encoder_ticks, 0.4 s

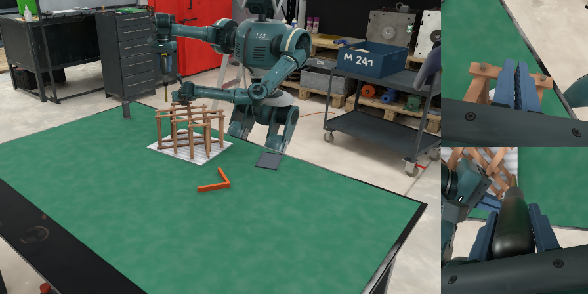R joints 101 46 -82 97 99 -105 33, 467 -225 354, 0 -1 -100, 33 -94 0, 34. L joints 57 -5 -63 61 102 -75 106, 399 -198 186, -47 -71 -52, -83 56 0, 4. Torso joints 423. Base. Camera 1646 1100 821, -69 -58 -44, -64 76 1
3194,2577,1112,3148,3179,854,2419,34,2693,1996,1334,2740,3208,1191,3255,4,423,0,0,2048

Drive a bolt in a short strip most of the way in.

3192,2639,1130,3252,3206,845,2466,0,2691,1994,1329,2735,3204,1192,3254,7,423,0,0,2048
